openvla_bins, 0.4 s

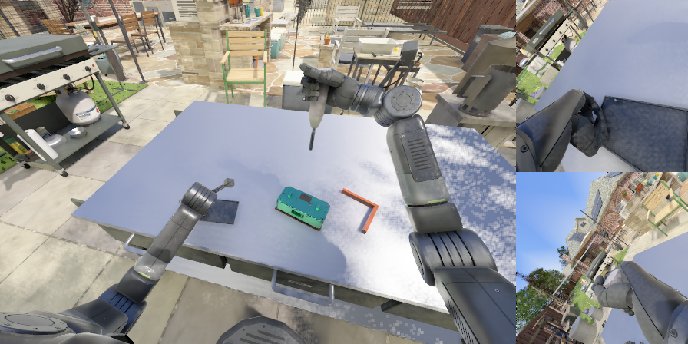R 89 -212 437, -99 5 -16, -15 -71 68, 0, tips 37 65 102, 19 34 73, 5 33 73, -9 28 70, -21 27 69. L -205 143 699, 1 71 71, 63 55 -55, 0, tips 18 -39 106, 20 -52 108, 7 -43 68, -10 -41 60, -21 -40 55. Base. Head 14 41. Camera 598, -1 -71 -71

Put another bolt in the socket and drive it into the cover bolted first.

128 128 128 128 128 128 0 128 128 128 128 128 128 128 128 128 128 128 128 128 128 129 128 127 126 128 128 128 0 128 128 128 128 128 128 128 128 128 128 128 128 128 128 128 128 128 128 128 128
